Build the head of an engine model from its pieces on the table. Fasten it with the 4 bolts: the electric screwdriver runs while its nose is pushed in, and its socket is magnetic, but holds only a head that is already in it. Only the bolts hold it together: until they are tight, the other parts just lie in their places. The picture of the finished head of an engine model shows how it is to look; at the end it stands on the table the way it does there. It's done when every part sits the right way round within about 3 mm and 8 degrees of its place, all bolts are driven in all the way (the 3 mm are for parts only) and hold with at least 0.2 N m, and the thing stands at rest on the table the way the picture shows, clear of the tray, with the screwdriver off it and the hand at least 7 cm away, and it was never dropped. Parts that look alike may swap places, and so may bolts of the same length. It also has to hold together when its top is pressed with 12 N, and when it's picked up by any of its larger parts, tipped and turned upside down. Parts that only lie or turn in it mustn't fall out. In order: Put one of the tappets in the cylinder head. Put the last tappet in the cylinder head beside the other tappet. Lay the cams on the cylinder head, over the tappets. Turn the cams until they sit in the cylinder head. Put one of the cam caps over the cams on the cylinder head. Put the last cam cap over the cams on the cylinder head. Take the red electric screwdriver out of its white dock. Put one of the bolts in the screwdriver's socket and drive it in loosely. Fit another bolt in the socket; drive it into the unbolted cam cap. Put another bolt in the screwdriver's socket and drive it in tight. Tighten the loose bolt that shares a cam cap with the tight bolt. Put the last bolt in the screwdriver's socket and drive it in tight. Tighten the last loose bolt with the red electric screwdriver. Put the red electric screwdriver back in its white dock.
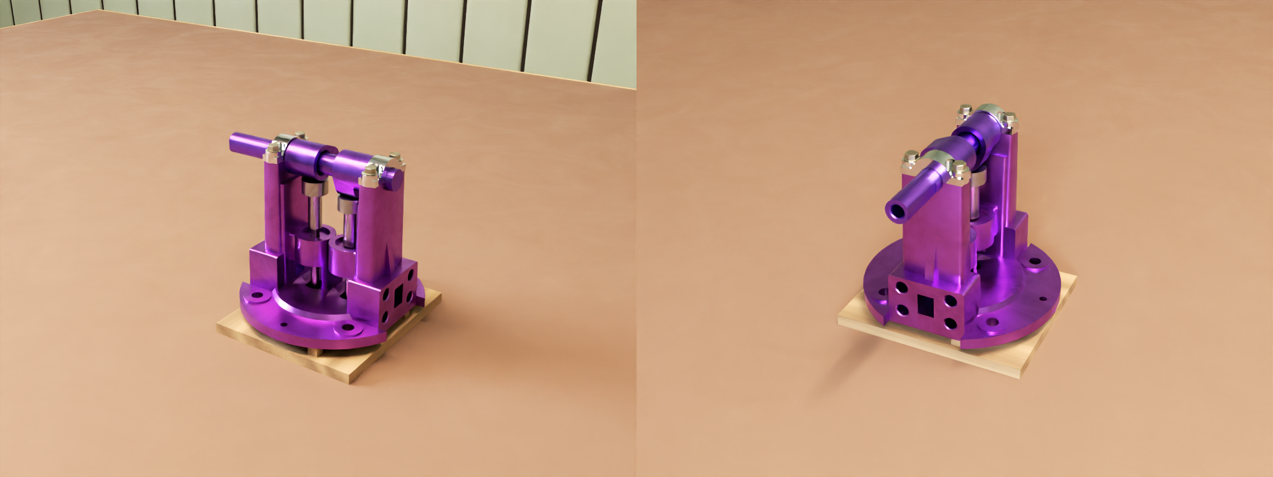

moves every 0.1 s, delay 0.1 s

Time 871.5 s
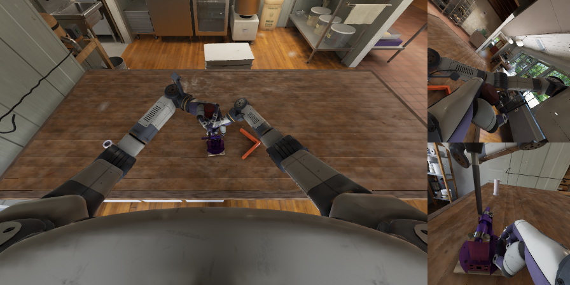C558 R506658351480584449402486516000t518540606i520550607m507545562r490543556l478542551e564601301 L507592323529505404404500471000t516477623i520469617m507458577r490461575l478464573e426605295 E500558

L500487500
R500500499 L500486499
R500498499 L500487499
R500496500 L500489500
R500496500 L500492500
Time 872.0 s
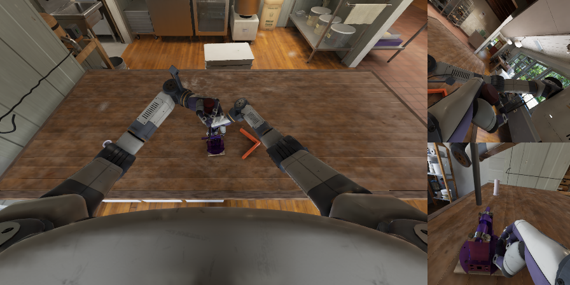C558 R506658351480584449402486516000t518540606i520550607m507545562r490543556l478542551e565602301 L507587323529504404404502471000t516477623i520469617m506458577r490461576l478464573e426604296 E500558

L500496500
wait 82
Li502509494
hold
hold
Li502510493
hold
hold
hold
hold
hold
hold
hold
hold
hold
hold
hold
hold
hold
hold
hold
hold
hold
hold
hold
hold
hold
hold
hold
L500498502500500501500
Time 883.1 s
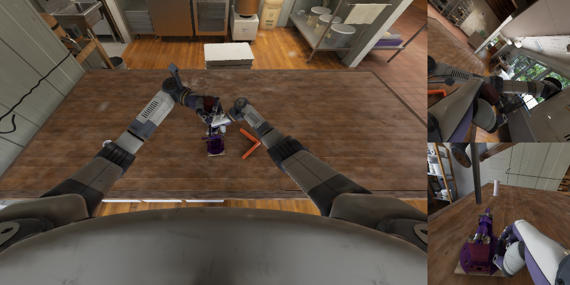C558 R506657351480584449402486516000t518540606i520550607m507545562r490543556l478542551e565602301 L507585323529504404404502471000t516477623i520469617m507458577r490461576l478464573e426603296 E500558

L499497505
L497502511499500500500
L496508516
L497511515499500500500
L498510509
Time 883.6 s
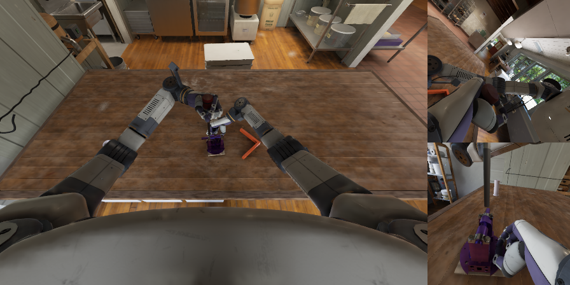C558 R506657351480584449402486516000t518540606i520550607m507545562r490543556l478542551e565602301 L506587328529502404404501471000t516477623i520469617m507458577r490461576l478464573e427602298 E500558

L499506503500500500500
hold
hold
hold
hold
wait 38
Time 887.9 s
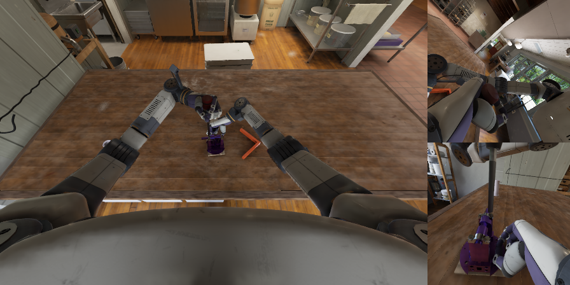C558 R506657351480584449402486516000t518540606i520550607m507545562r490543556l478542551e565602301 L505589330529501404404501471000t516477623i520469616m506458577r490461576l478464573e429602299 E500558

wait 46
L500500500
L500502501
L500502502
L499501501
L500500500
L500500500
L500501500
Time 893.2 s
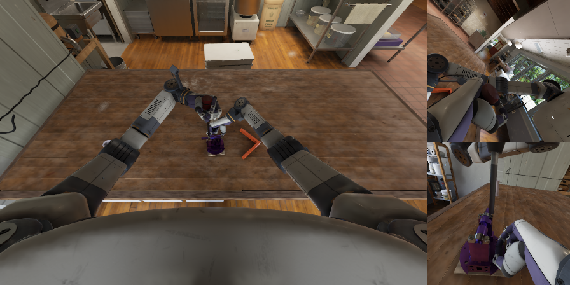C558 R506657351480584449402486516000t518540606i520550607m507545562r490543556l478542551e565602301 L505590330529501404404501471000t516477623i520469616m506458577r490461576l478464573e429602299 E500558

hold
L500501499
L500501500
L500501500
L500501500
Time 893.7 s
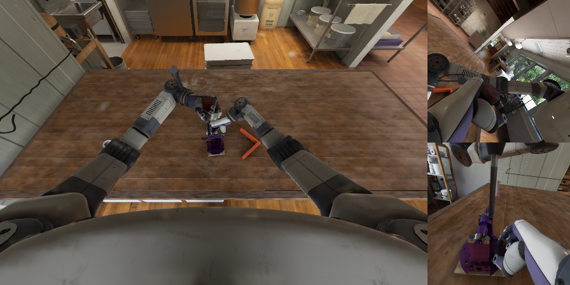C558 R506657351480584449402486516000t518540606i520550607m507545562r490543556l478542551e565602301 L505591330529501404404501471000t516477623i520469616m506458577r490461576l478464573e429602299 E500558

L500499500
hold
hold
hold
hold
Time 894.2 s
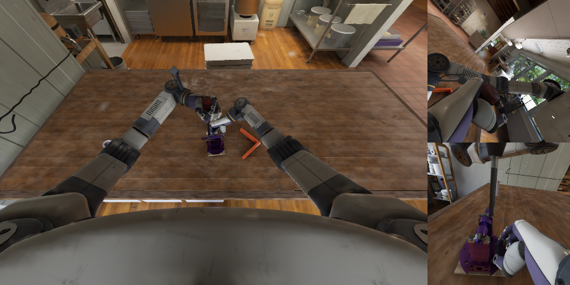C558 R506657351480584449402486516000t518540606i520550607m507545562r490543556l478542551e565602301 L505591330529501404404501471000t516477623i520469616m506458577r490461576l478464573e429602299 E500558

hold
hold
hold
hold
hold
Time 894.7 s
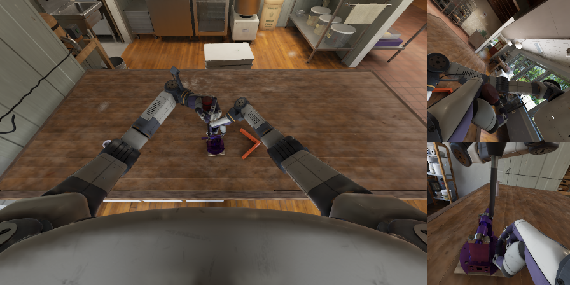C558 R506657351480584449402486516000t518540606i520550607m507545562r490543556l478542551e565602301 L505591330529500404404501471000t516477623i520469616m506458577r490461576l478464573e430602299 E500558

hold
hold
hold
hold
hold
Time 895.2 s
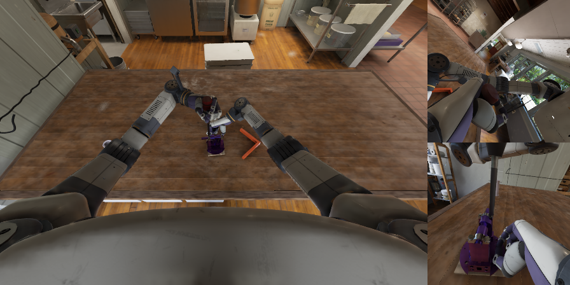C558 R506657351480584449402486516000t518540606i520550607m507545562r490543556l478542551e565602301 L505591330529500404404501471000t516477623i520469616m506458577r490461576l478464573e430602299 E500558

hold
hold
hold
hold
hold
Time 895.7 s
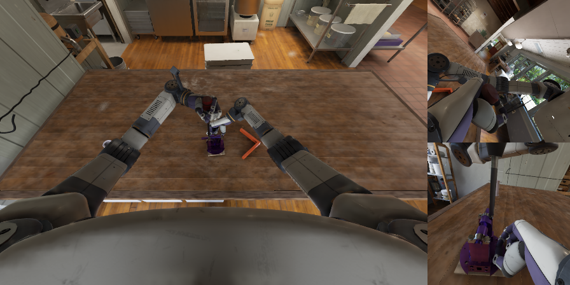C558 R506657351480584449402486516000t518540606i520550607m507545562r490543556l478542551e565602301 L505591330529500404404501471000t516477623i520469616m506458577r490461576l478464573e430602299 E500558

hold
hold
hold
hold
hold
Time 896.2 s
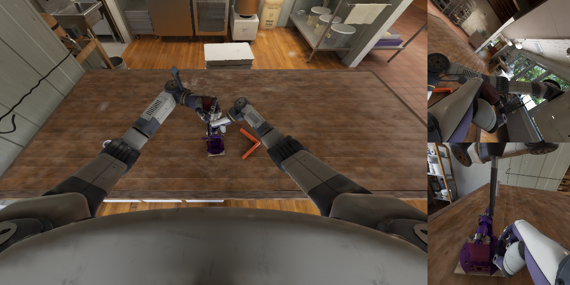C558 R506657351480584449402486516000t518540606i520550607m507545562r490543556l478542551e565602301 L505591330529500404404501471000t516477623i520469616m506458577r490461576l478464573e430602299 E500558

hold
hold
hold
hold
hold
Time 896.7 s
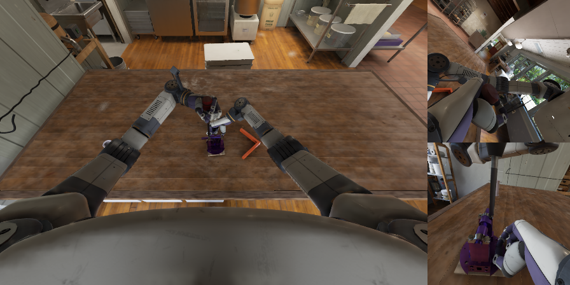C558 R506657351480584449402486516000t518540606i520550607m507545562r490543556l478542551e565602301 L505591330529500404404501471000t516477623i520469616m506458577r490461576l478464573e430602299 E500558

hold
hold
hold
hold
hold
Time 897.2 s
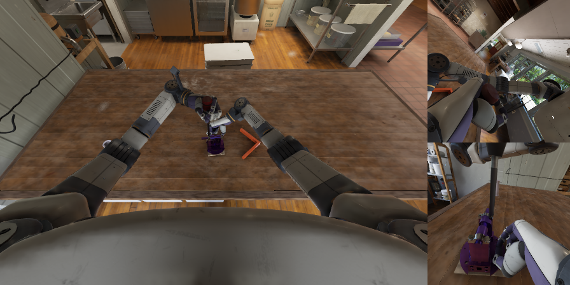C558 R506657351480584449402486516000t518540606i520550607m507545562r490543556l478542551e565602301 L505591330529500404404501471000t516477623i520469616m506458577r490461576l478464573e430602299 E500558

L500500500
L500502500
L500505500
L500507500
hold
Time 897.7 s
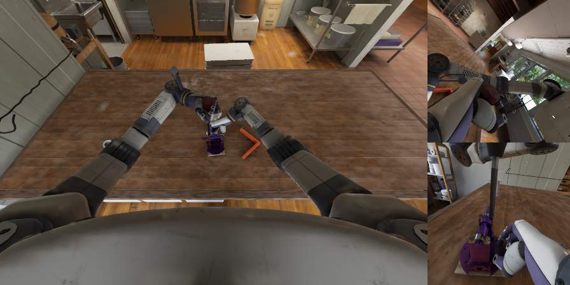C558 R506656351480584449402486516000t518540606i520550607m507545562r490543556l478542551e565602301 L505592330529501404404501471000t516477623i520469616m507458577r490461576l478464573e430602299 E500558

hold
L500505501
hold
L500505501
L500505502
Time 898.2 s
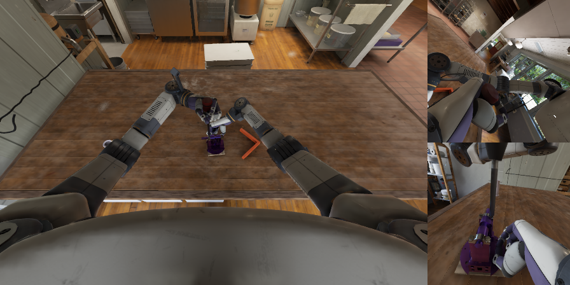C558 R506656352480584449402486516000t518540606i520550607m507545562r490543556l478542551e565602301 L505592330529502404404501471000t516477623i520469616m507458577r490461576l478464573e430602299 E500558

L500506502
hold
hold
hold
L499506501
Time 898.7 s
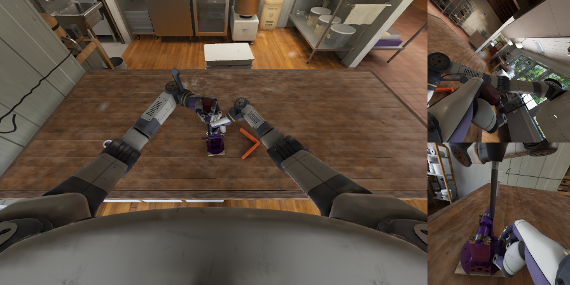C558 R506656352480584449402486515000t518540606i520550607m507545562r490543556l478542551e565602301 L505593331529502404404501471000t516477623i520469616m507458577r490461576l478464573e430602299 E500558

hold
hold
L500506502
hold
hold
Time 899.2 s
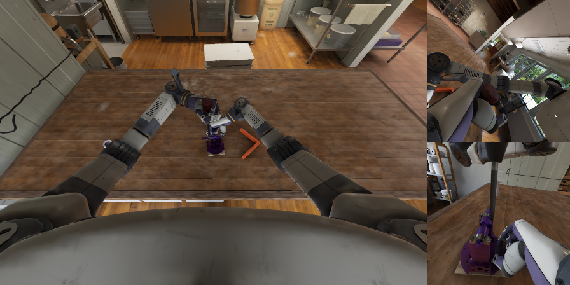C558 R506656352480584449402486515000t518540606i520550607m507545562r490543556l478542551e565602301 L505593330529502404404501471000t516477623i520469616m507458577r490461576l478464573e430602299 E500558

hold
hold
L499506502
hold
L500506502
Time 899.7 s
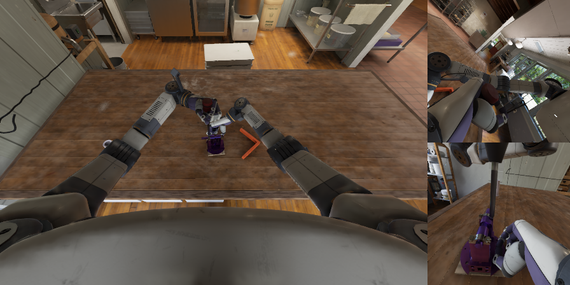C558 R506656352480584449402486515000t518540606i520550607m507545562r490543556l478542551e565602301 L505593330529502404404501471000t516477623i520469616m507458577r490461576l478464573e430602299 E500558

L500506502
hold
hold
hold
hold
